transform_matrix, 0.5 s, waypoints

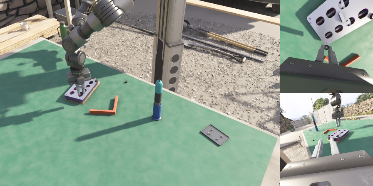R 430 -141 124, 0 100 0, 100 0 0, 24. L 549 247 80, 0 0 -100, -100 0 0, 14. Base. Camera 740 1323 926, -34 -70 -63, -90 43 2
right matrix: 0.002 1.000 -0.003 0.430 0.001 0.003 1.000 -0.141 1.000 -0.002 -0.001 0.124; gripper: 0.024
left matrix: 0.001 -1.000 0.000 0.549 -1.000 -0.001 0.004 0.247 -0.004 0.000 -1.000 0.080; gripper: 0.014
base: 0.000 0.000 0.000

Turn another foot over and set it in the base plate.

right matrix: 0.002 1.000 -0.004 0.430 0.001 0.004 1.000 -0.141 1.000 -0.002 -0.001 0.124
left matrix: 0.002 -1.000 0.000 0.549 -1.000 -0.002 0.005 0.247 -0.005 0.000 -1.000 0.069; gripper: 0.011
